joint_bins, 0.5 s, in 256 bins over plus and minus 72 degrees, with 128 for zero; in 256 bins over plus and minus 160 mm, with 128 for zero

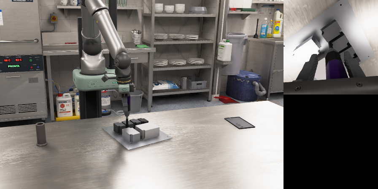R joints 15 40 26 112 -21 35 -50, 500 70 142, -5 7 -100, -96 26 7, 52. Torso joints 584. Base. Camera 1755 -285 595, -90 31 -29, 32 95 2

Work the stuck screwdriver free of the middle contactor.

128 128 128 128 128 128 128 116 128 128 128 128
